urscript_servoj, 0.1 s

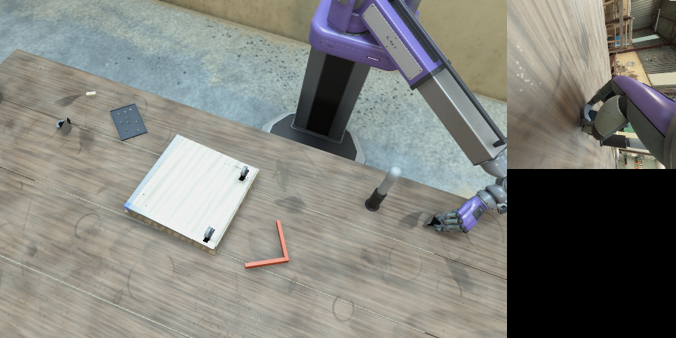R joints -59 70 276 -55 -88 65, 534 483 17, 2 -63 -77, 99 -11 12, 9, tips 15 25 122, 17 66 123, 7 31 73, -8 28 67, -16 30 58. Torso joints 690. Base. Camera 1231 35 1107, -51 -14 -85, -35 94 5
servoj([-1.0286, 1.2191, 0.276, -0.9631, -1.5394, 1.1405])
rq_move(231)
set_thumb([0.015, 0.025, 0.122])
set_index([0.017, 0.066, 0.123])
set_middle([0.007, 0.031, 0.073])
set_ring([-0.008, 0.028, 0.067])
set_little([-0.016, 0.030, 0.058])
set_torso([0.690])
set_base([0.000, 0.000, 0.0000])

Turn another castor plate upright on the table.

servoj([-1.0284, 1.2247, 0.274, -0.9625, -1.5411, 1.1352])
rq_move(255)
set_thumb([0.017, 0.047, 0.115])
set_index([0.019, 0.045, 0.117])
set_middle([0.007, 0.032, 0.071])
set_ring([-0.008, 0.028, 0.065])
set_little([-0.016, 0.031, 0.057])
